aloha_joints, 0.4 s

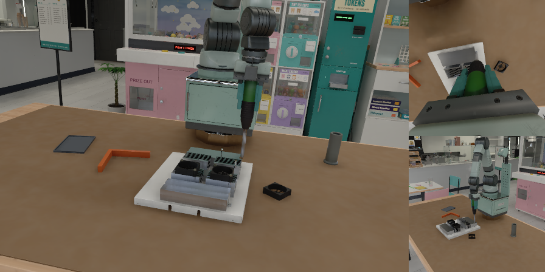R joints -20 19 6 137 -5 24 31, 288 106 209, 0 0 -100, 1 100 0, 37. Camera 1210 152 428, -93 -17 -33, -20 98 7
[-0.347, 0.331, 0.108, 2.394, -0.091, 0.420, 0.542, 0.39]

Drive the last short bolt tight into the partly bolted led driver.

[-0.354, 0.357, 0.102, 2.402, -0.097, 0.385, 0.550, 0.00]
